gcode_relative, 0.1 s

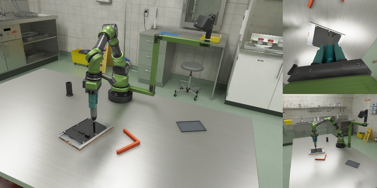R 460 92 205, 1 -5 -100, 95 31 0, 31. Camera 1200 601 703, -84 -31 -44, -38 92 7

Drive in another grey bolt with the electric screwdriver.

G91 G1 X-0.5 Y1.8 Z-2.6 A0.0 B0.0 C0.0 S0.0
